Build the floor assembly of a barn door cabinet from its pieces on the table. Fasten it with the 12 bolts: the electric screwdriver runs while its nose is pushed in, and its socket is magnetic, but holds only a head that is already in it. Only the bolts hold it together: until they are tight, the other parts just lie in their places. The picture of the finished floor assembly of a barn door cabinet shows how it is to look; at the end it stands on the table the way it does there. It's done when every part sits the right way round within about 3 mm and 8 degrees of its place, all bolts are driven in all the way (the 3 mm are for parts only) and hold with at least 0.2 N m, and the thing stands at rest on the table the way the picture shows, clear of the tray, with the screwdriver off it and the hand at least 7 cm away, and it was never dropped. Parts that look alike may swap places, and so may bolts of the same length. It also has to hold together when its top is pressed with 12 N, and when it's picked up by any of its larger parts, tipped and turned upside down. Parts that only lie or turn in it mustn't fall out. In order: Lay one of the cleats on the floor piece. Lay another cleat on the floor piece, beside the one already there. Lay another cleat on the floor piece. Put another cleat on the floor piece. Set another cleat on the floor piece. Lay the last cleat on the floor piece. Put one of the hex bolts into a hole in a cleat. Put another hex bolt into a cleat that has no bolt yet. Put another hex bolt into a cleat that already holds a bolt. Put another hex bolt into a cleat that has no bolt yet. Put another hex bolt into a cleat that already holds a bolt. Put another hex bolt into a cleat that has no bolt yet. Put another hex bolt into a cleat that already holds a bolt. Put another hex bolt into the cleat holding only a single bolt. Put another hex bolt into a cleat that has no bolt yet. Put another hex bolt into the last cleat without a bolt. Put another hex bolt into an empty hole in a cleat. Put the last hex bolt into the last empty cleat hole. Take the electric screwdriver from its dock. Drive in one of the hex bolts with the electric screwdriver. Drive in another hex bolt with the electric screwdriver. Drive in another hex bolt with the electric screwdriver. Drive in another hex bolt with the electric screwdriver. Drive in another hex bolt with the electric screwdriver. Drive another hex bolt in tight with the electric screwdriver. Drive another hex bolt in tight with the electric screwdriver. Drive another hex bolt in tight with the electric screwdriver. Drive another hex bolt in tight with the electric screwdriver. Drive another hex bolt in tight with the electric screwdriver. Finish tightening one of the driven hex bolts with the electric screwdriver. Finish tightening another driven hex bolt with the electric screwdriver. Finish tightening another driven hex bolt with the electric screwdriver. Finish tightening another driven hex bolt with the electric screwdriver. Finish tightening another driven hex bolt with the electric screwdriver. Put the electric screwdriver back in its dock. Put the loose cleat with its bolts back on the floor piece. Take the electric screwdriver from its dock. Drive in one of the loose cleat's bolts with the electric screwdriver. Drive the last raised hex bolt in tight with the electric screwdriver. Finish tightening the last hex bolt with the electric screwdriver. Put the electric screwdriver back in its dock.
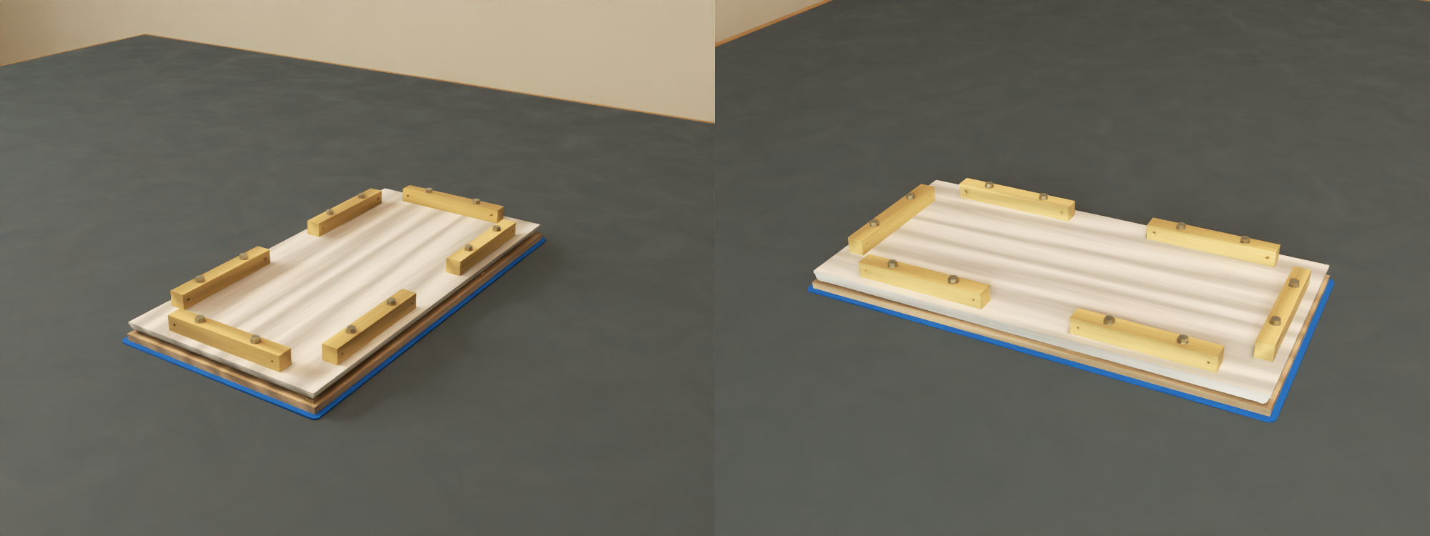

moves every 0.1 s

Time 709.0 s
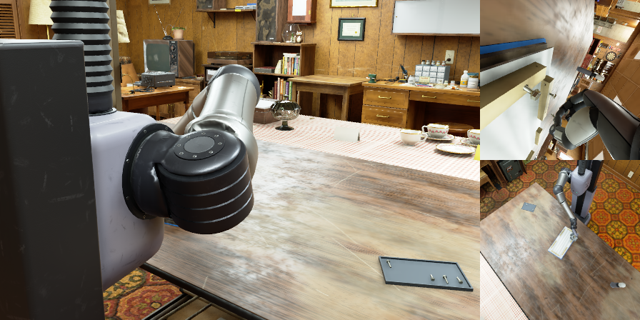C516 R453594531545550574414503550000t515534590i516545591m506537559r492534552e496522448

R499502496520501490500e511530505
R500501497514501493500
hold
hold
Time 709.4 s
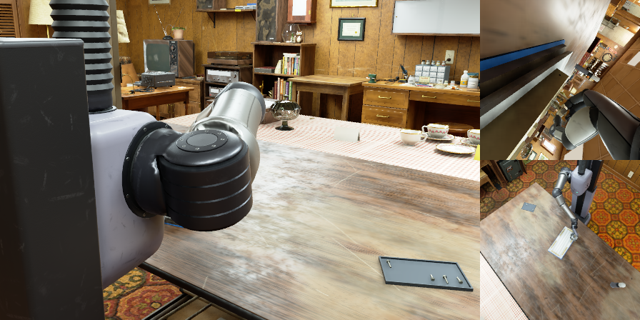C516 R454594530549535580414502552000t515534590i516545591m506537559r492534552e499529449

hold
R499499499
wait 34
R500500500
R500501500
